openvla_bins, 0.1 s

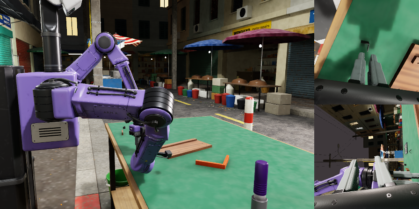R -12 125 1088, 21 -45 87, 7 89 44, 35. L -84 218 1194, 1 99 16, 78 -11 62, 12. Base. Camera 1203, 0 -99 -15

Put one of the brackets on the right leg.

128 128 128 128 128 128 94 128 132 129 128 130 128 32 128 128 128
